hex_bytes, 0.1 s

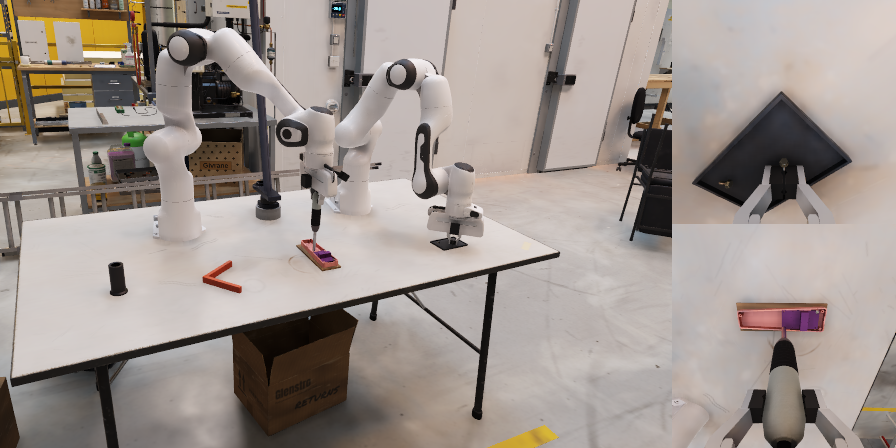R -33 535 1558, -1 100 0, 47 1 -88, 30. L 466 730 1723, 0 100 0, 96 0 -28, 2. Camera 746, 2 37 93, 100 -5 0

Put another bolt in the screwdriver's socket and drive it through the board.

7FB7EE802800800800BEC800800800800800800FFF
